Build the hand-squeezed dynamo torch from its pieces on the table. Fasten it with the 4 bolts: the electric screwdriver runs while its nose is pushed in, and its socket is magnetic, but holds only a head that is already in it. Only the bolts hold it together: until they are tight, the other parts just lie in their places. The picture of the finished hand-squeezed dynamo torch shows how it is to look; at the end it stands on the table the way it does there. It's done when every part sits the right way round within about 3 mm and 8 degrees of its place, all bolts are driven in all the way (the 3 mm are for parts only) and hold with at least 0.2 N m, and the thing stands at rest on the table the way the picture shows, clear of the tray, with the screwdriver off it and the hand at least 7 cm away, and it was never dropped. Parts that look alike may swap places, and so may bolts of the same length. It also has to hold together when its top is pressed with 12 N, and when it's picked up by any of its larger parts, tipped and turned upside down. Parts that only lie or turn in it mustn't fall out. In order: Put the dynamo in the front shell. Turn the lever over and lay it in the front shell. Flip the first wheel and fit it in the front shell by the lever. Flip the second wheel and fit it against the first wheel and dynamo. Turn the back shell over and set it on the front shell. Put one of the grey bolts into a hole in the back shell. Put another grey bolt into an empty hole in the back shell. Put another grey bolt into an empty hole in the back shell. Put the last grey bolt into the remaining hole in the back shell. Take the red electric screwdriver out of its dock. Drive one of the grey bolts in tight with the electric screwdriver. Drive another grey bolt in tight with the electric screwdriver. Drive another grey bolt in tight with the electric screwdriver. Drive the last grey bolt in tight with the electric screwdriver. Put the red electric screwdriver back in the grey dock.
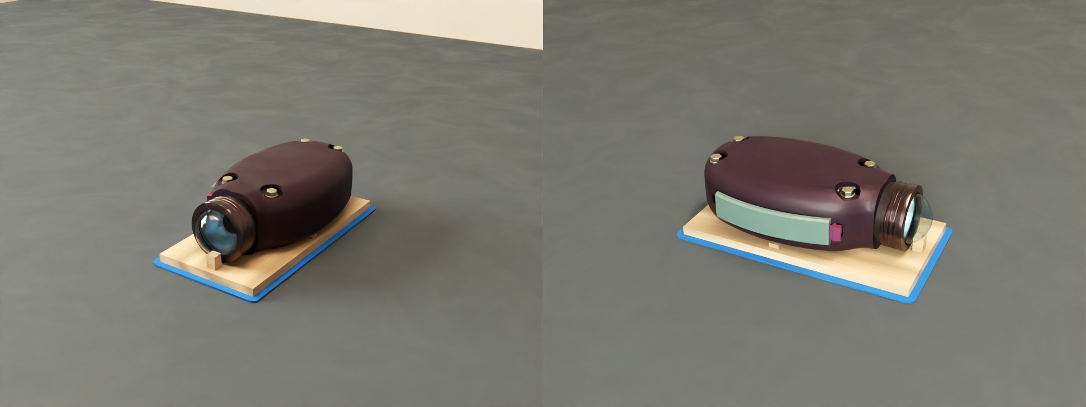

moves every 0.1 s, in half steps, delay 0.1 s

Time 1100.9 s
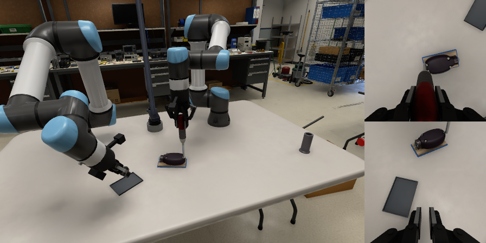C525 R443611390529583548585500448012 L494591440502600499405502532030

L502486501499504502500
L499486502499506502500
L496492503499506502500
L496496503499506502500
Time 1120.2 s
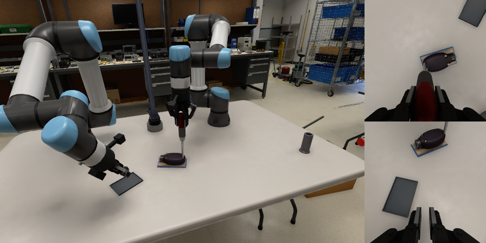C525 R443611390529583548585500448012 L494590441499600500407499537030

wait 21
L500500500
L500502500
L500504500
L500506500
L500506500
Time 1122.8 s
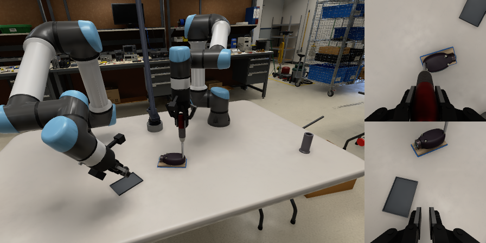C525 R443611390529583548585500448012 L494591441499600499407499537030

L502508501
L502508501
L500510500
L500512500
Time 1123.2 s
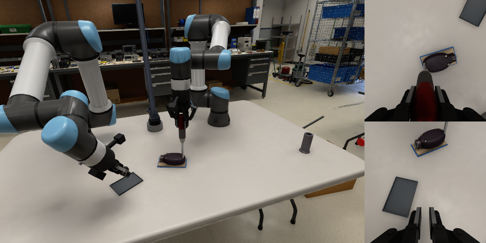C525 R443611390529583548585500448012 L494592441499600500407499537030

hold
hold
hold
hold
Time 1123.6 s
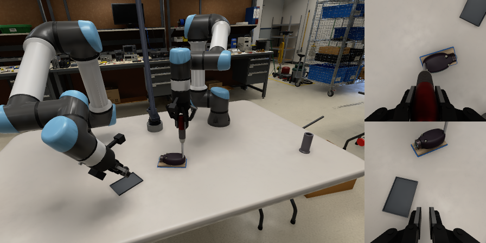C525 R443611390529583548585500448012 L494592441499600500407499537030

hold
hold
hold
hold
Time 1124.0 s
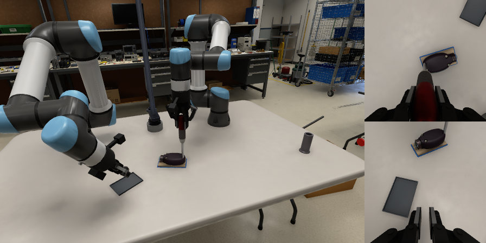C525 R443611390529583548585500448012 L494592441499600500407499537030

hold
hold
hold
hold
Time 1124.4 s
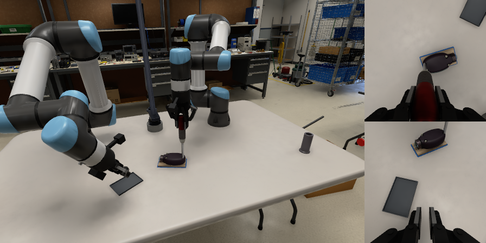C525 R443611390529583548585500448012 L494592441499600500407499537030

hold
hold
hold
hold
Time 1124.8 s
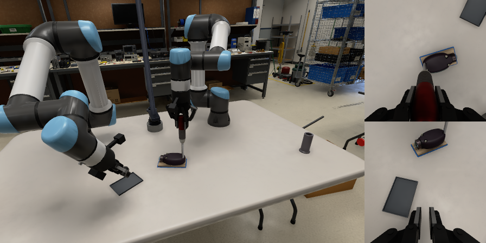C525 R443611390529583548585500448012 L494592441499600500407499537030

hold
hold
hold
hold
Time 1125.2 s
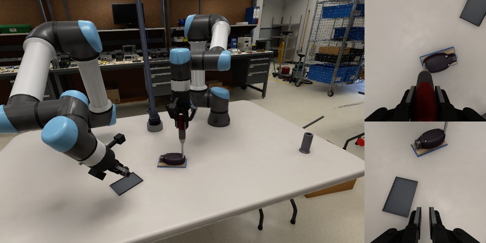C525 R443611390529583548585500448012 L494592441499600500407499537030

hold
hold
hold
hold
